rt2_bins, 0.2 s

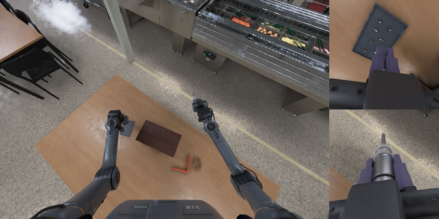R 585 -242 265, 75 -4 -66, 14 -97 22, 34. L 455 329 109, 1 1 -100, 14 -99 -1, 6. Base. Head 0 68. Camera 217 0 1005, 37 0 -93, 0 -100 0

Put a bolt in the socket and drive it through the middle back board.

0 128 128 114 128 128 128 255 129 128 114 128 128 128 233 128 128 128 128 128
